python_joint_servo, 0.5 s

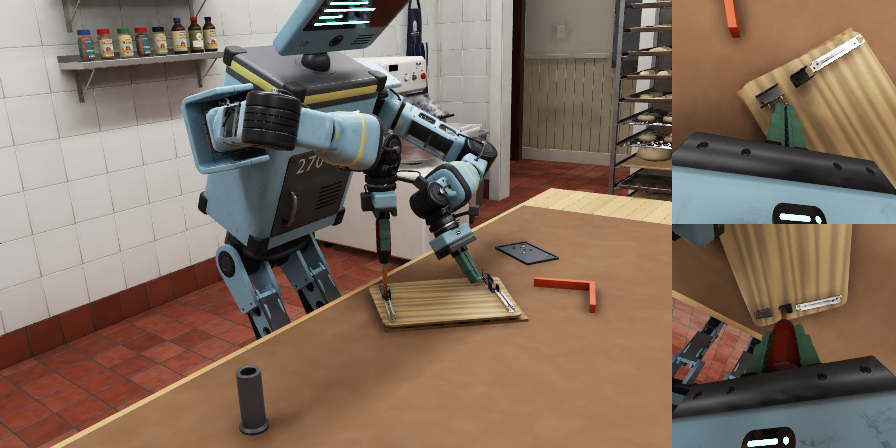R joints 126 30 -111 126 89 -72 49, 364 -104 907, 0 0 -100, 71 -71 0, 30. L joints 82 28 -92 112 22 -84 -91, 486 78 790, 59 -1 -81, 0 -100 1, 2. Torso joints 429. Base. Camera 1174 -1158 1352, -64 71 -29, 75 65 -6
right.servo_j([2.192, 0.532, -1.942, 2.198, 1.552, -1.254, 0.853])
right.gripper.move(0.030)
left.servo_j([1.438, 0.487, -1.604, 1.955, 0.379, -1.461, -1.580])
left.gripper.move(0.002)
torso.move(0.429)
base.move(0.000, 0.000, 0.000)

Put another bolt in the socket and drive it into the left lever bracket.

right.servo_j([2.276, 0.520, -1.852, 2.153, 1.696, -1.310, 0.772])
right.gripper.move(0.000)
left.servo_j([1.450, 0.490, -1.596, 1.970, 0.397, -1.474, -1.583])
left.gripper.move(0.000)
torso.move(0.428)
